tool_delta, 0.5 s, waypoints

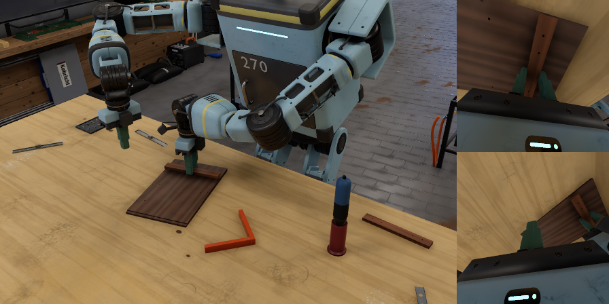R -326 682 1250, 1 100 0, 77 0 64, 0. L -139 803 1305, 0 100 -1, 36 1 93, 25. Base. Camera 836, -2 50 87, 100 3 0

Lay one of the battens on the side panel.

R499501500500500500501 L504505508499501500476 B500500500
